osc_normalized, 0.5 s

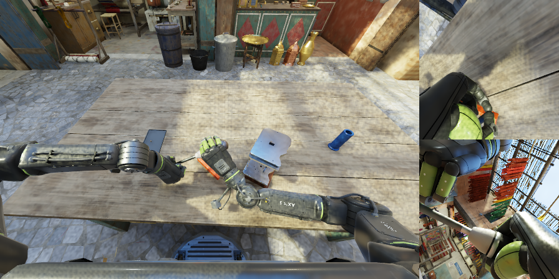R 434 19 159, 93 32 -20, -2 57 82, 0, tips 15 40 122, 21 48 124, 4 47 121, -12 47 122, -28 47 108. L 394 126 84, 80 -20 -56, 59 33 74, 0, tips 17 -39 106, 19 -52 108, 7 -45 63, -10 -43 56, -22 -42 51. Base. Head 0 50. Camera 99 1 582, 64 0 -77, 0 -100 0

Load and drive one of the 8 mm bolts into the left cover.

[0.000, 0.000, 0.000, 0.000, 0.000, 0.000, 1.00, 0.000, 0.000, 0.000, 0.000, 0.000, 0.000, 0.000, 0.000, 0.000, 0.000, 0.000, 0.000, 0.000, 0.000, 0.000, -0.003, -0.001, -0.001, 0.000, 0.270, -0.156, 1.00, 0.000, 0.000, 0.000, -0.002, -0.006, 0.005, 0.000, 0.000, 0.000, 0.000, 0.000, 0.000, 0.000, 0.000, 0.000, 0.000, 0.000, 0.000, 0.000, 0.000]
